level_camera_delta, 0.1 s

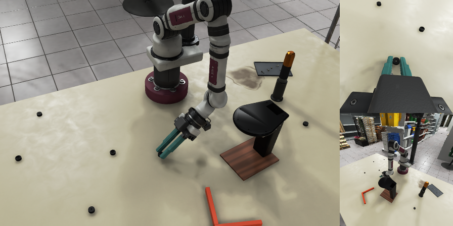R -6 845 696, -66 67 -33, -44 1 90, 18. Camera 871, 2 69 72, 100 -2 0

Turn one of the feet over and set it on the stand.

R498487495508504483496
